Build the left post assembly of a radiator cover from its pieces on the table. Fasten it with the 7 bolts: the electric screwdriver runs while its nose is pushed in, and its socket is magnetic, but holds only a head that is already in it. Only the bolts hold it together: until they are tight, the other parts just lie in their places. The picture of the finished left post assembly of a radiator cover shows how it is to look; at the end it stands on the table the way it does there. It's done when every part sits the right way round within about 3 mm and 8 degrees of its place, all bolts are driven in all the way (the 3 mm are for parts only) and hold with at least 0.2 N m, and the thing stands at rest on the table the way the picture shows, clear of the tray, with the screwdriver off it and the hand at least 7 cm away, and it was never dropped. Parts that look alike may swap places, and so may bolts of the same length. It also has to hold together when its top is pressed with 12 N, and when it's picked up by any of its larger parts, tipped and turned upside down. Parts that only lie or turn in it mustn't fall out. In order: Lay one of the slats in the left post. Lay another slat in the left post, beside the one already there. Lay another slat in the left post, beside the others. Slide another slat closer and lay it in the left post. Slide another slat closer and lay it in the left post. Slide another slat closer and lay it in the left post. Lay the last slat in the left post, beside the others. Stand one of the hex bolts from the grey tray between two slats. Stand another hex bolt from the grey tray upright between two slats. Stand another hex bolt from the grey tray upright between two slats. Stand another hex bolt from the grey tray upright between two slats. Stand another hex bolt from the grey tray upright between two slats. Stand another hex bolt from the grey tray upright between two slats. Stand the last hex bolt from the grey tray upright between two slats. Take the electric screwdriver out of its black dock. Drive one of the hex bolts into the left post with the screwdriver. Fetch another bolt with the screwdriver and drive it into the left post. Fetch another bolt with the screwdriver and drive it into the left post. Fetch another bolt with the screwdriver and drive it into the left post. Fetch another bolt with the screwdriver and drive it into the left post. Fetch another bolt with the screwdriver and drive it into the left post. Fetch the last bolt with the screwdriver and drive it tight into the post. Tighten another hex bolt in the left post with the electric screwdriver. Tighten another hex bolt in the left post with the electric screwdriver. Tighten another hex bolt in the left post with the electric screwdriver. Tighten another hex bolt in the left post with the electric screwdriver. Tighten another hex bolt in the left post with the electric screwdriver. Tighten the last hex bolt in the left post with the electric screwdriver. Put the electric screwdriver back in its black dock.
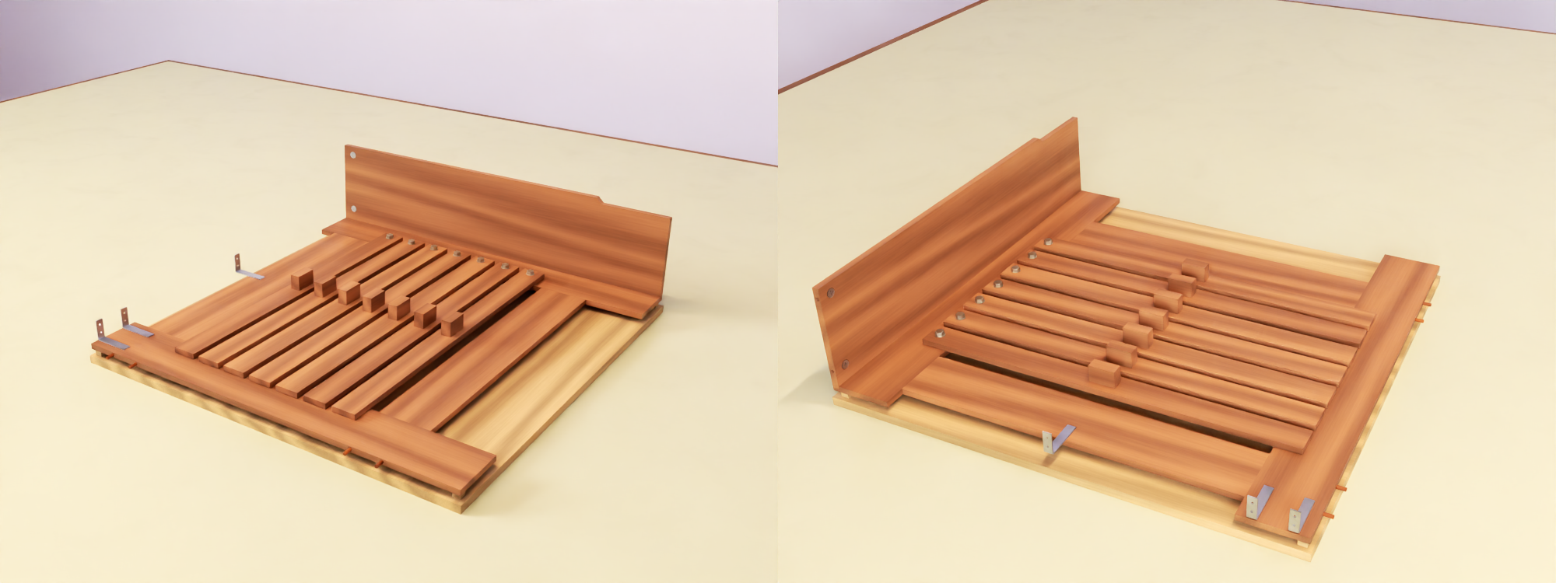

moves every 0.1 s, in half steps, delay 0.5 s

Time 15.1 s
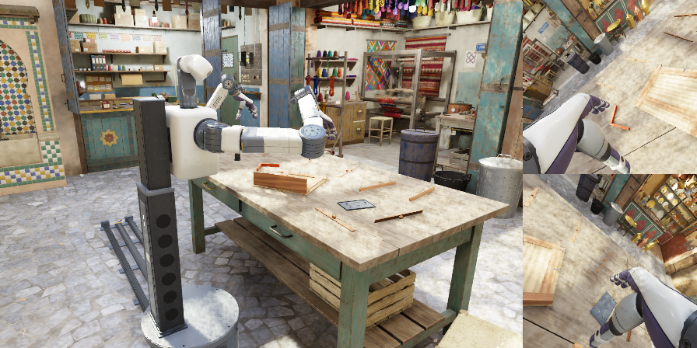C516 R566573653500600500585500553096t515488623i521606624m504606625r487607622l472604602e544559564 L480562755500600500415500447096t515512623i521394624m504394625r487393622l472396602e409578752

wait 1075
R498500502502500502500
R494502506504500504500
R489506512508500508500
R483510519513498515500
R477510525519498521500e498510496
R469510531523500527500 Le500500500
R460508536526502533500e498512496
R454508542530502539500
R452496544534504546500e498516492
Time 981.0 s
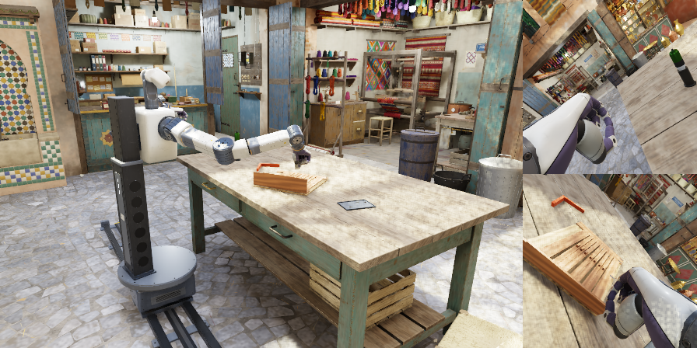C516 R545617675502600502541497591000t517540606i519553607m506543570r490541563l478540557e459585642 L362587893536591522422542455000t518460606i520449608m507456564r490458557l479459552e265598839

R512502551500538500500
R509502553500538500500
R509500553500538502500
R509500553500538500500
R511502553500538500500
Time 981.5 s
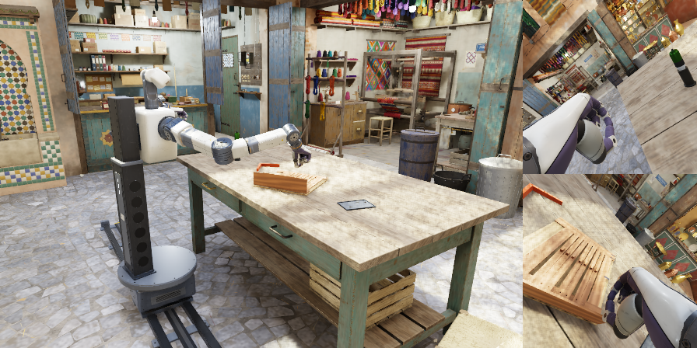C516 R547617684502600501562498578000t517540606i519553607m506543570r490541563l478540557e457585640 L362587893536591522422542455000t518460606i520449608m507456564r490458557l479459552e265598839

R510502551500538500500
R511500553500538500500
R511502553498538500500
R511502553498538502500
R509502553498538502500
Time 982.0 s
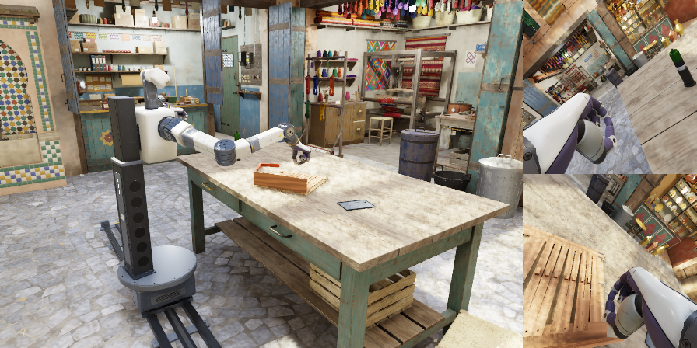C516 R550617697501600500585499553000t517540606i519553607m506543570r490541563l478540557e460588644 L362587893536591522422542455000t518460606i520449608m507456564r490458557l479459552e265598839

R510500551498538500500
R510500551498538500500
R512500551500538500500
R511502553500538500500
R509504553498538500500
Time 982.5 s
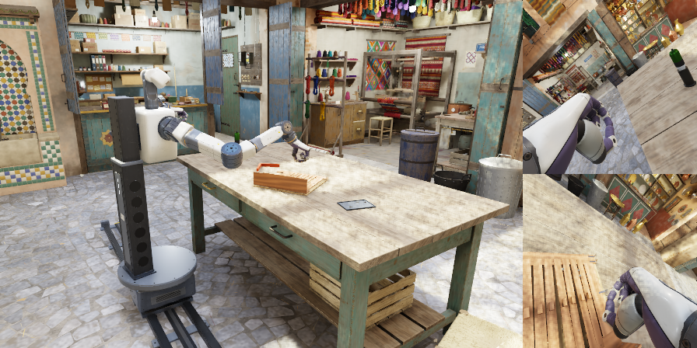C516 R553617711500600499598500521000t518540606i519553607m506543570r490541563l478540557e466594657 L362587893536591522421542455000t518460606i520449608m507456564r490458557l479459552e265598839

R509508553498538502500
R510512551498538502500
R510520549498536500500
R510532545498532500500
R506544534498524500500
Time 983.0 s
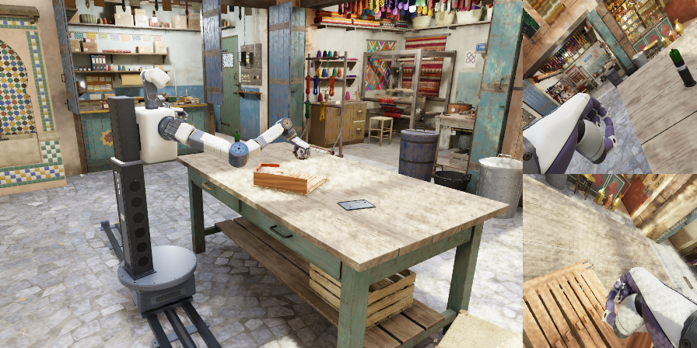C516 R555617724500600499599500487000t518540606i519553607m506543570r490541563l478540557e472597675 L362587893536591522421542455000t518460606i520449608m507456564r490458557l479459552e265598839

R503554520500516500500
R502558508500508500500
R502560502
R500558500
R500546500
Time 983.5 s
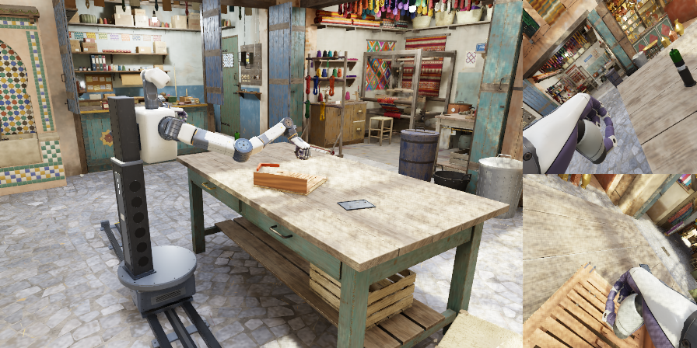C516 R558622736498600499590501456000t518540606i519553607m506543570r490541563l478540557e475596696 L362587893536591522421542455000t518460606i520449608m507456564r490458557l479459552e265598839

R500530500500500498500e498508494
R500514500
hold
hold
hold
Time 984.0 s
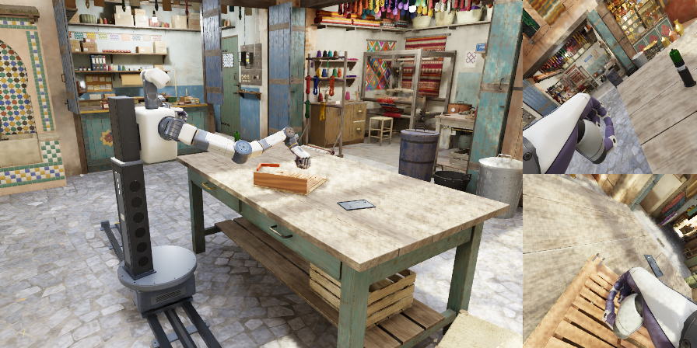C516 R558636739498600498586501449000t518540606i519553607m506543570r490541563l478540557e473600701 L362587893536591522422542455000t518460606i520449608m507456564r490458557l479459552e265598839

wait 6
Ri500499500
hold
hold
hold
hold
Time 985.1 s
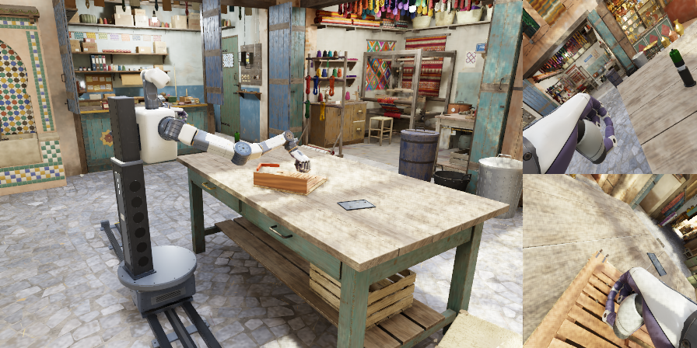C516 R558640739498600498586500449000t518540606i519553607m506543570r490541563l478540557e473602700 L362587893536591522422542455000t518460606i520449608m507456564r490458557l479459552e265598839

hold
hold
hold
hold
hold
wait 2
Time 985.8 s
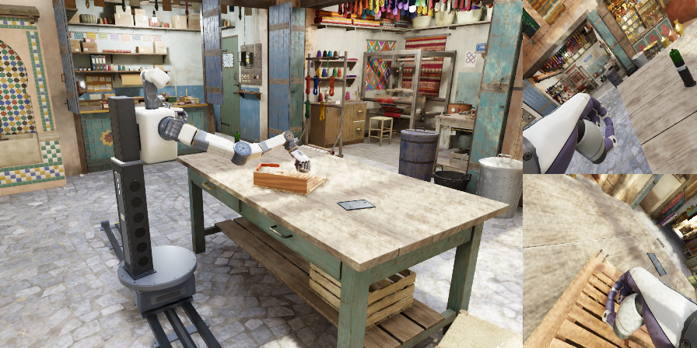C516 R558640739498600498586500449000t518540606i519553607m507543570r490541563l478540557e473602700 L362587893536591522422542455000t518460606i520449608m507456564r490458557l479459552e265598839

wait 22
R498504498
R496510496
R494516494
R496518496
R498516500
R500512502
R500510500
R500508500
hold
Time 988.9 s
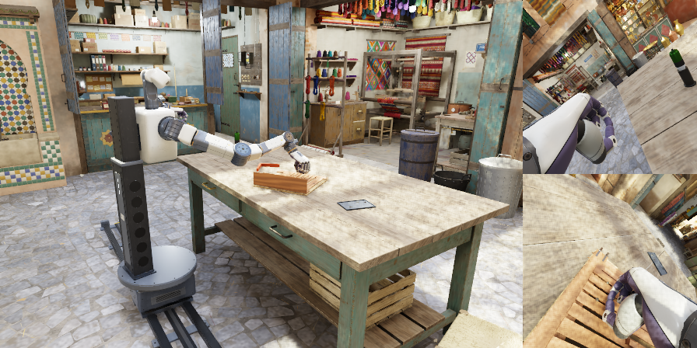C516 R558642739498600498586500449000t518540606i519553607m507543570r490541563l478540557e473603699 L362587893536591522422542455000t518460606i520449608m507456564r490458557l479459552e265598839

hold
hold
hold
hold
hold
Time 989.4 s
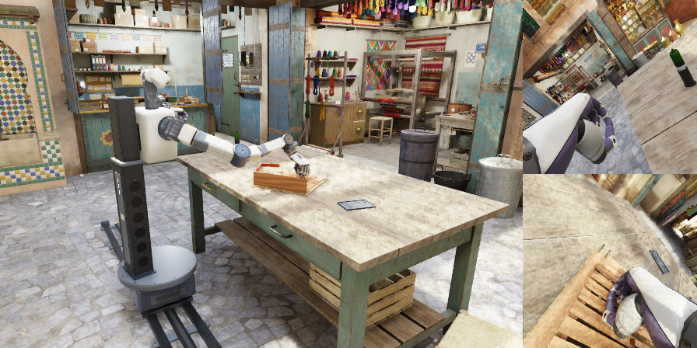C516 R558645739498600498586500449000t518540606i519553607m507543570r490541563l478540557e472604699 L362587893536591522422542455000t518460606i520449608m507456564r490458557l479459552e265598839

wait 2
Rt500499500i500501500
Rt500497500i500503500
Rt500495500i499505500
Rt500497500i499505500m500500502r500500501l500500501
Ri499504500m500500503r500499502l500499502
Rm500500503r500499503
Rm500500502l501499502
Rt500499500
hold
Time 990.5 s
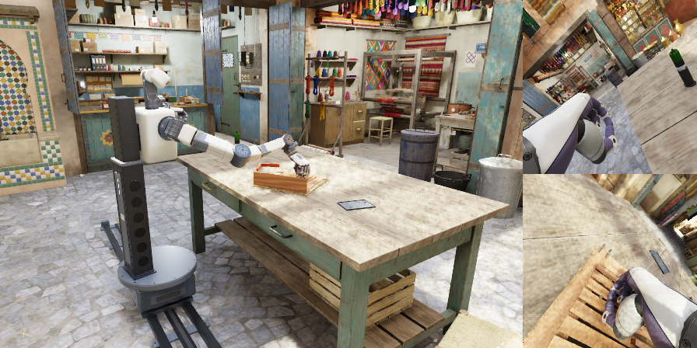C516 R558645739498600498586500449000t517537606i519555607m506543570r490541563l478540557e472604699 L362587893536591522422542455000t517459606i520450607m507456564r489457557l479459552e265598839

R500498500t500499501
R498494498
R498486498m500500501
R498480496
R496470492
R493464486
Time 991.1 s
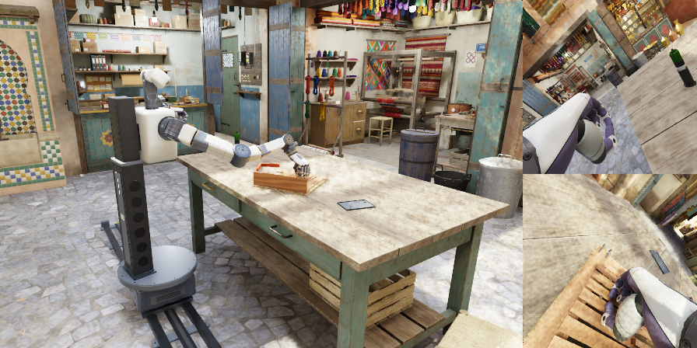C516 R558645739498600498586500449001t517535606i518559608m506543574r490540566l479539559e472604699 L362587893536591522422542455000t517459606i520450607m507456564r489457557l479459552e265598839

R489462481
R487468479
R491478484
hold
R500498498
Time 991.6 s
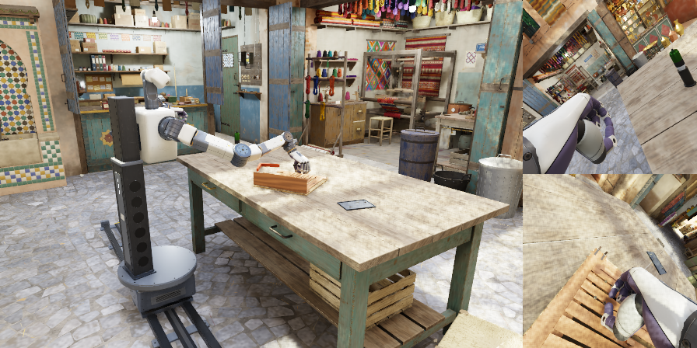C516 R557640737499600498586500449002t517534607i518559608m506543574r490540566l479539560e472603697 L362587893536591521422542455000t517459606i520450607m507456564r489457557l479459552e265598839

hold
hold
hold
hold
hold
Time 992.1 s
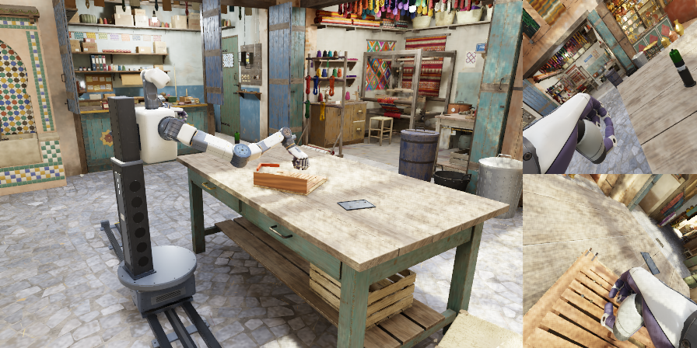C516 R555635734498600498586500449002t517534607i518559608m506543574r490540566l479539560e473602692 L362587893536591522422542455000t517459606i520450607m507456564r489457557l479459552e265598839

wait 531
R500492500
R500476500
R500458502
R498444502
R500438502
R500444500
R500456500
R500468500
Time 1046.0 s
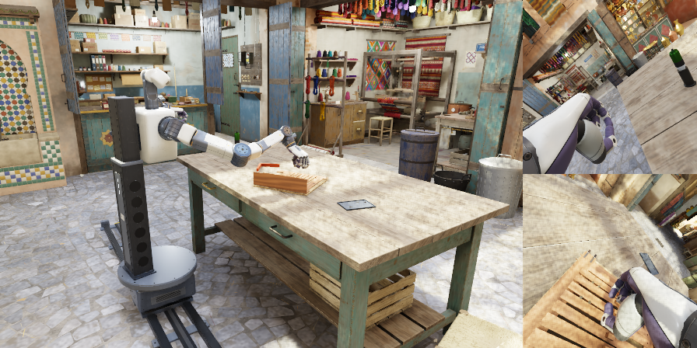C516 R555631734498600498586500449002t517534607i518559608m506543574r490540566l479539560e473602692 L362587893536591522422542455000t517459606i520450607m507456564r489457557l479459552e265598839

R500482500
hold
hold
hold
hold
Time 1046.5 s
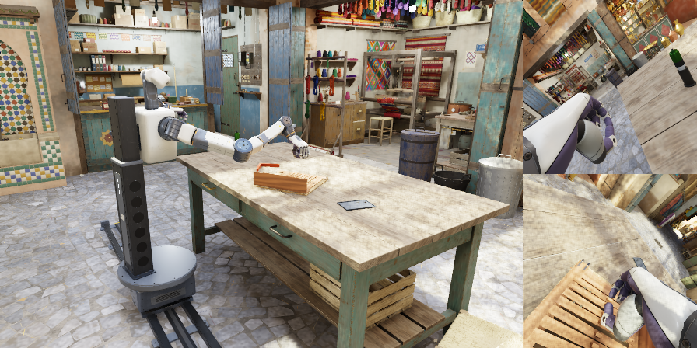C516 R555618734499600498586500449002t517534607i518559608m506543574r490540566l479539560e475596694 L362587893536591522422542455000t517459606i520450607m507456564r489457557l479459552e265598839

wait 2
B499494500
B498484500
B496472500
B494461500
B493451499
B492443499
B491438500
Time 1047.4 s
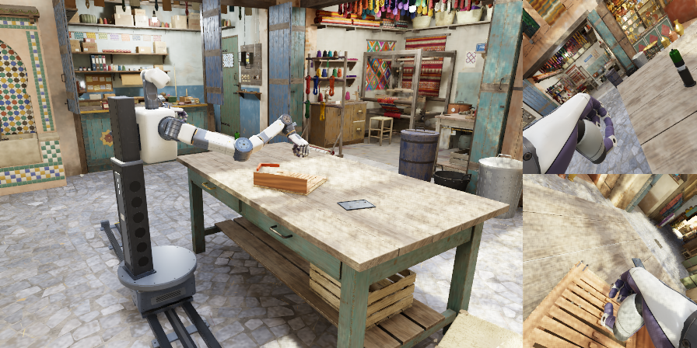C516 R555616734499600498586500449002t517534607i518559608m506543574r490540566l479539560e476595693 L362587892536591521422542454000t517459606i520450607m507456564r489457557l479459552e265598838

B490435500
B490436500
R500498500 B491439499
B492444499
B493450500
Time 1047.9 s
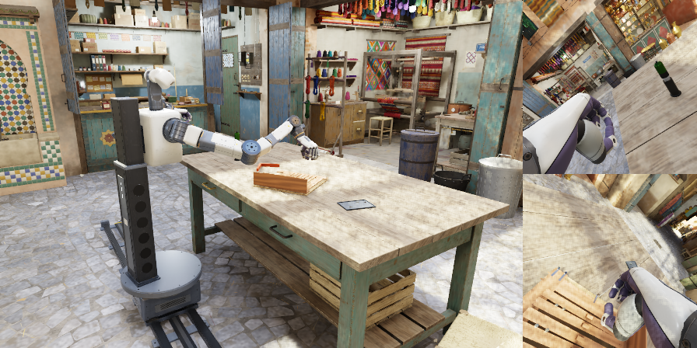C516 R565616717499600498586500449002t517534607i518559608m506543574r490540566l479539560e487595674 L372587876536591521421542455000t517459606i520450607m507456564r489457557l479459552e277598819

B494459500
B496470500
B498482500
hold
hold
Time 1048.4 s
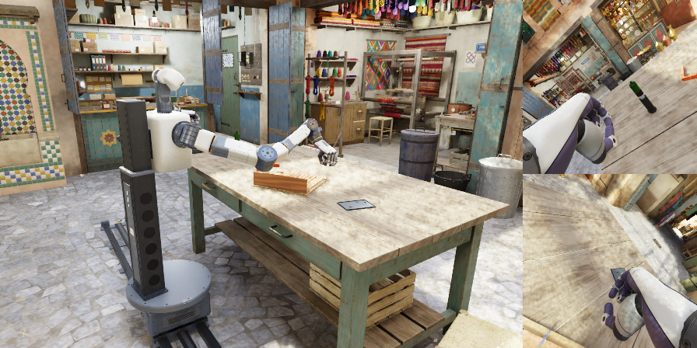C516 R585616684498600498586501449002t517534607i518559608m506543574r490540566l479539560e505595645 L393587844536591522421542455000t517459606i520450607m507456564r489457557l479459552e295598790

hold
hold
hold
hold
hold
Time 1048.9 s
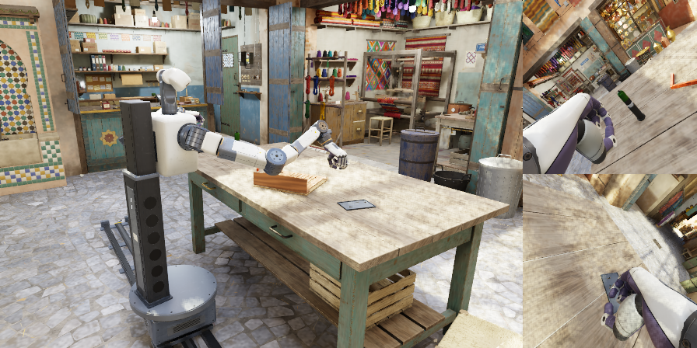C516 R593617672498600499586501449002t517534607i518559608m506543574r490540566l479539560e513595633 L401587831536591522421542455000t517459606i520450607m507456564r489457557l479459552e303598778

hold
hold
hold
hold
hold
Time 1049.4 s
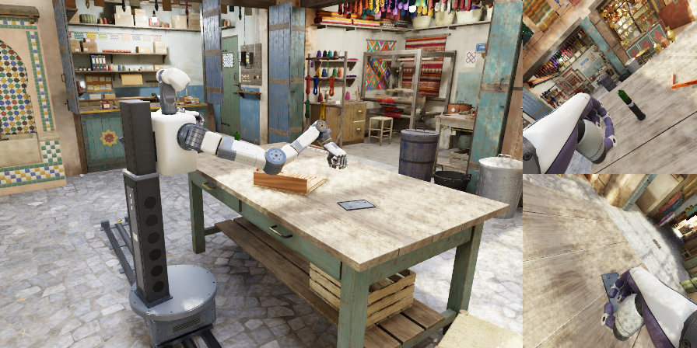C516 R592616673498600498586501449002t517534607i518559608m506543574r490540566l479539560e513595633 L400587832536591521421542455000t517459606i520450607m507456564r489457557l479459552e303598778

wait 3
R500502496
R503506482500506498500
R508512462498512498500
R513522441496520496500
R516528423496526496500
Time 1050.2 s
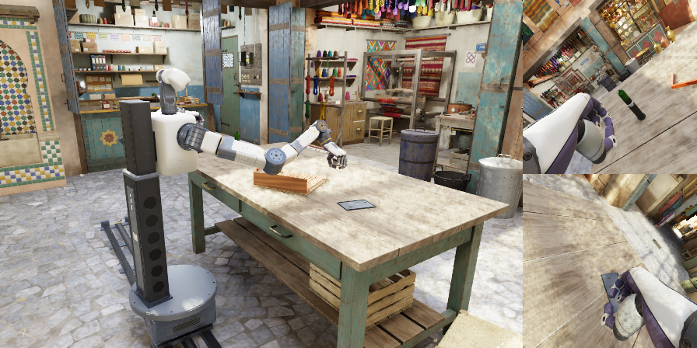C516 R592616673498600498586500449002t517534607i518559608m506543574r490540566l479539560e513595633 L400587832536591521421542455000t517459606i520450607m507456564r489457557l479459552e303598778

R518530415496528494500
R518532413496530494500
R518532413494530494500
R518532413494530494500
R518534415496528494500
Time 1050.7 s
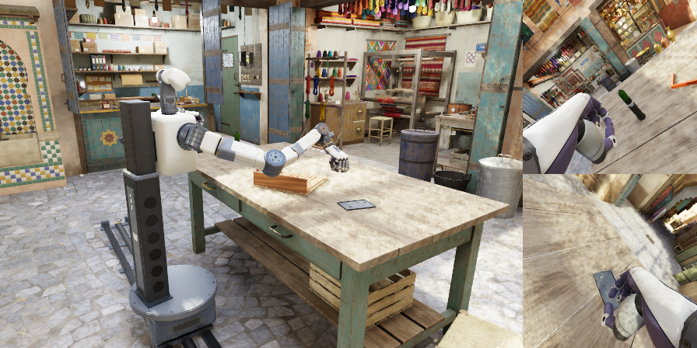C516 R594619666500600497582498442002t517534607i518559608m506543574r490540566l479539560e512596630 L400587832536591521421542455000t517459606i520450607m507456564r489457557l479459552e303598778

R516538423496526494500
R511542442496520496500
R508542466498512498500
R503538484
R500528496
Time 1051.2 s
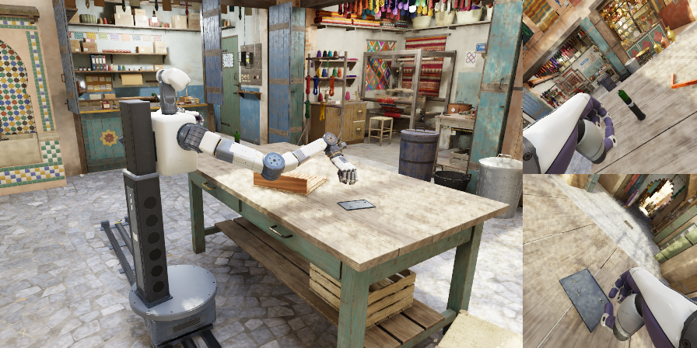C516 R599628641504600493561491422002t517534607i518559608m506543574r490540566l479539560e511598623 L400587832536591521421542455000t517459606i520450607m507456564r489457557l479459552e303598778

hold
hold
hold
hold
hold
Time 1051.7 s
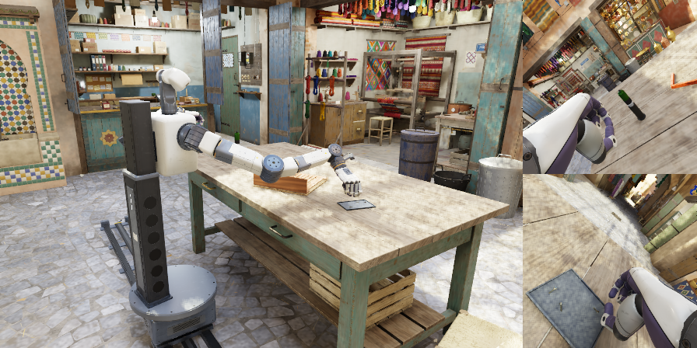C516 R601638630505599490551489415002t517534607i518559608m506543574r490540566l479539560e510600621 L400587832536591521421542455000t517459606i520450607m507456564r489457557l479459552e303598778

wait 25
R500502500
R500514500
R500530500
R498536500e496508498
R498534500
R498528500
R498526502
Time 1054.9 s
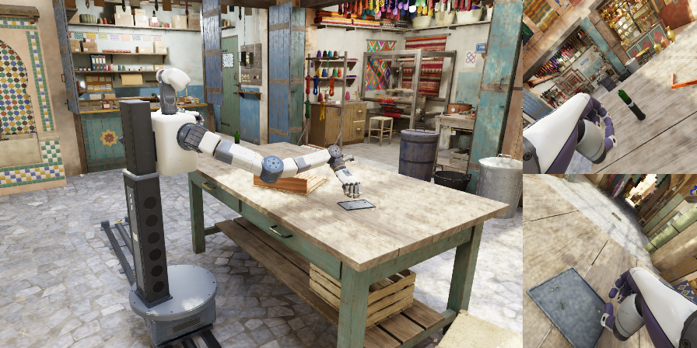C516 R601639630506599490551489415002t517534607i518559608m506543574r490540566l479539560e510601621 L400587832536591521421542455000t517459606i520450607m507456564r489457557l479459552e303598778

R500520500
R500516498
R500510498
R500506500
R500504500
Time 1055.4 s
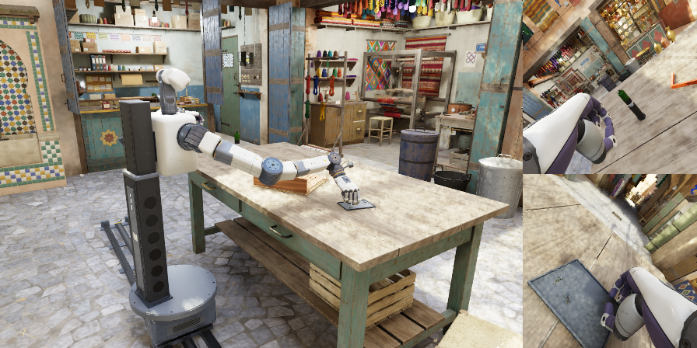C516 R601647630506599490551489415002t517534607i518559608m506543574r490540566l479539560e509603622 L400587832536591521421542455000t517459606i520450607m507456564r489457557l479459552e303598778

hold
hold
hold
hold
hold
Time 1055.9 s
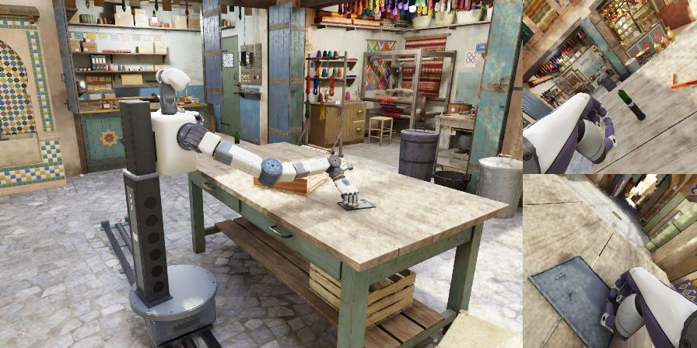C516 R601650630506599491551489415001t517535606i518559608m506543574r490540566l479539560e508604622 L400587832536591521421542455000t517459606i520450607m507456564r489457557l479459552e303598778

Rt500502500i500497500
Rt500504500i500495500
R500506500
Ri500495500
Ri500496500
Rt500501501
Rt500498501i500499500
Rt500499500m500500498r500500499l500501499
Rt501500500i500498499r500500498l500501498
Rm500500497r500500497
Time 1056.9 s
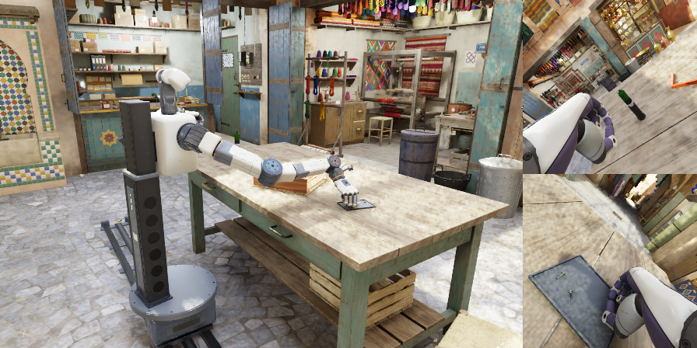C516 R601650630506599491551489415000t517539605i519554608m507543574r490540566l479539560e508605622 L400587832536591521421542455000t517459606i520450607m507456564r489457557l479459552e303598778

Ri500499500l500500498
Rr500501499
R502504500m500500499r500501499
R502500500
R502496500
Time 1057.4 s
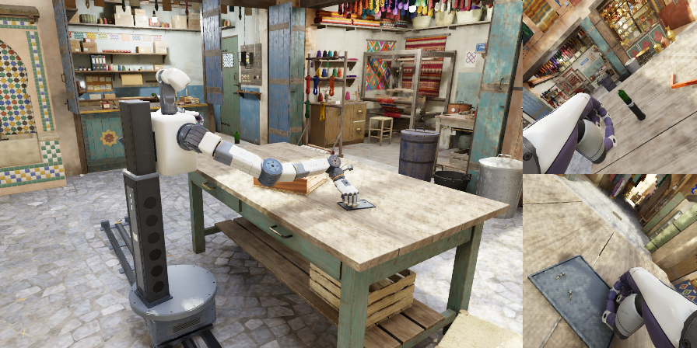C516 R601650630506599491551489415000t518539605i519552607m507543573r490540565l479539558e508605622 L400587832536591521421542455000t517459606i520450607m507456564r489457557l479459552e303598778

R502492500t500501500
R500486500
R500480500
R500474500i500499499
R500470500
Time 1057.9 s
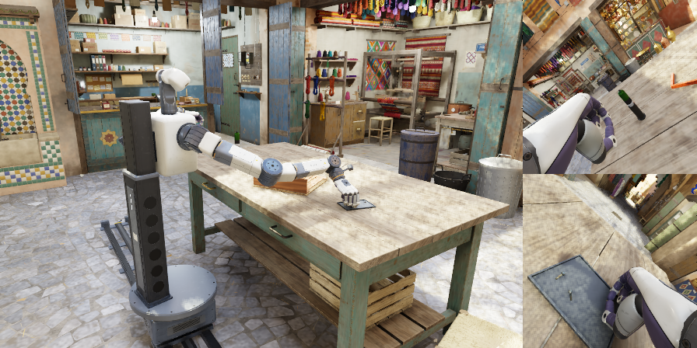C516 R601650630506599490551489415000t518539606i519552608m507543571r490541562l479540557e508604622 L400587832536591521421542455000t517459606i520450607m507456564r489457557l479459552e303598778

R500468500
R500470500
R500476500
R500486500
R500494500
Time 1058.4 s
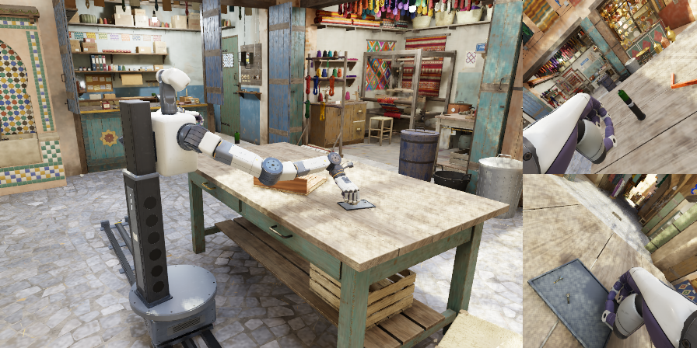C516 R601646630506599490551489415000t518539606i519552608m507543571r490541562l479540557e509603622 L400587832536591521421542455000t517459606i520450607m507456564r489457557l479459552e303598778

hold
hold
hold
hold
hold
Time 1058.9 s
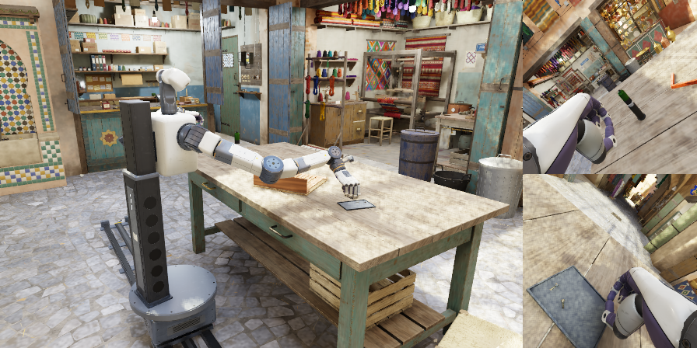C516 R601640630506599490551489415000t518539606i519552608m507543571r490541562l479540557e509601621 L400587832536591521421542455000t517459606i520450607m507456564r489457557l479459552e303598778

hold
Ri500499500
hold
hold
Rt499502499
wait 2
R500492500
R500474500
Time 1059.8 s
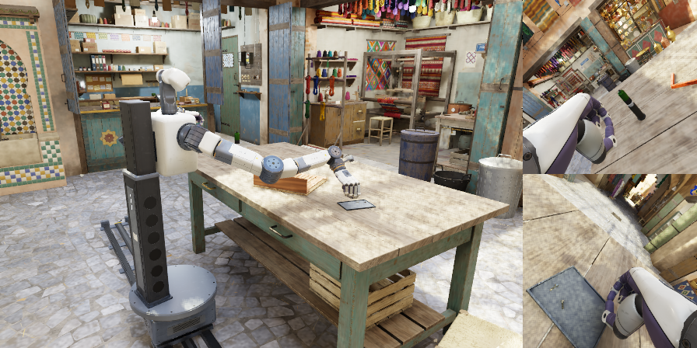C516 R601639630506599490551489415000t518539606i519552608m507543571r490541562l479540557e509601621 L400587832536591521421542455000t517459606i520450607m507456564r489457557l479459552e303598778

R500452500
R500432500
R500424500t501501499
R500426502
R498442500
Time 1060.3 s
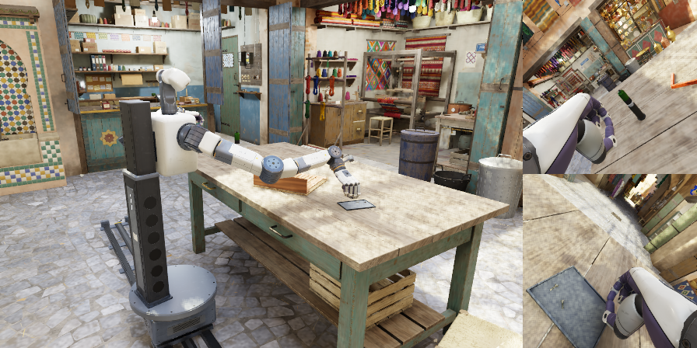C516 R601639630506599490551489415000t517539606i519552608m507543571r490541562l479540557e510601621 L400587832536591521421542455000t517459606i520450607m507456564r489457557l479459552e303598778

R500458500
R500474500e504484498
hold
hold
R500500500
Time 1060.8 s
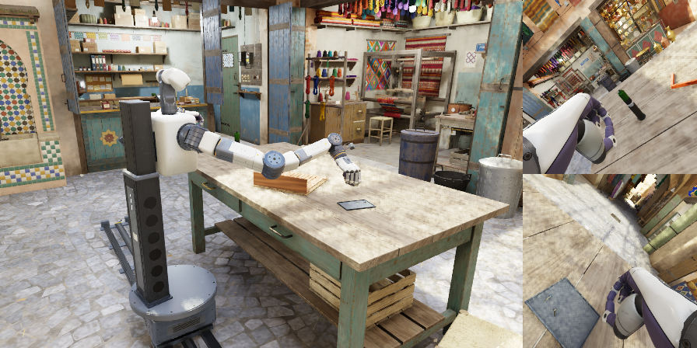C516 R601623630506599490551489415000t517539606i519552608m507543571r490541562l479540557e512595621 L400587832536591521421542455000t517459606i520450607m507456564r489457557l479459552e303598778

hold
Ri500498499
hold
B501505503
B502514508
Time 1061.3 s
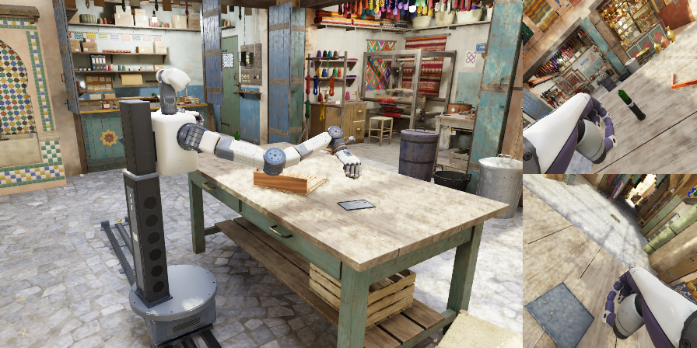C516 R601617630506599490551489415000t518539606i519552608m507543571r490541562l479540557e512592620 L400587832536591521421542455000t517459606i520450607m507456564r489457557l479459552e303598778

B503527515
B506538522
R496494506 B509548527
B510555531
B512560534
B515563536
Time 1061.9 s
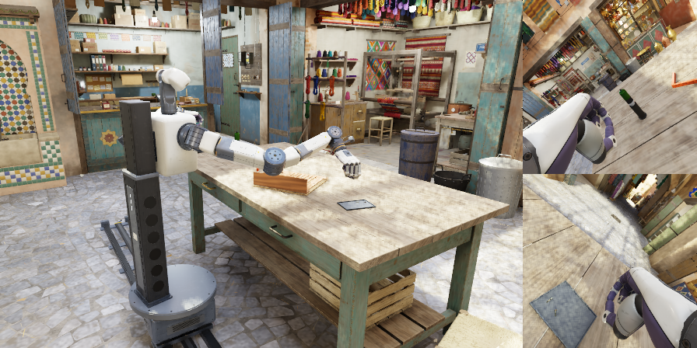C516 R601617634505599491552489415000t518539606i519552608m507543571r490541562l479540557e512592624 L398587833536591522422542454000t517459606i520450607m507456564r489457557l479459552e300598780

B517563537
B517560536
B517556533
B517549529
B516539524
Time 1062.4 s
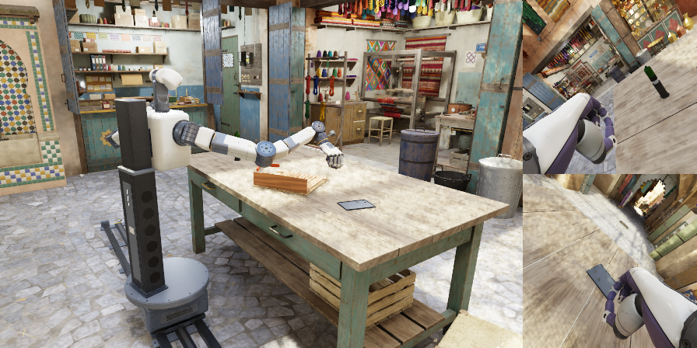C516 R589617680506599491561489421000t518539606i519552608m507543571r490541562l479540557e502592660 L366587857534591526427542446000t517459606i520450607m507456564r489457557l479459552e276598793

B512528518
B507518511
B503507505
Rt500501500
hold
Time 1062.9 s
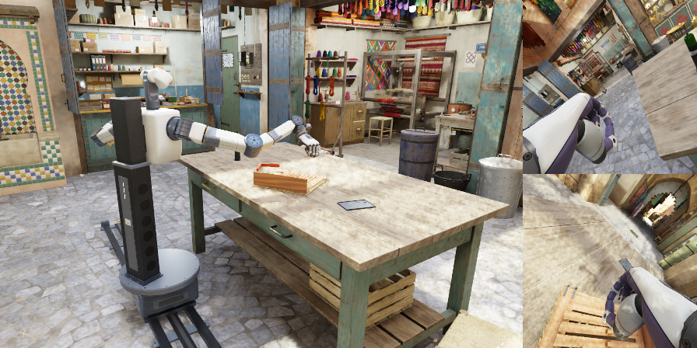C516 R570616737508599492570489430000t518539606i519552608m507543571r490541562l479540557e487592706 L327587884530591529435542437000t517459606i520450607m507456564r489457557l479459552e246598809

hold
hold
hold
hold
hold
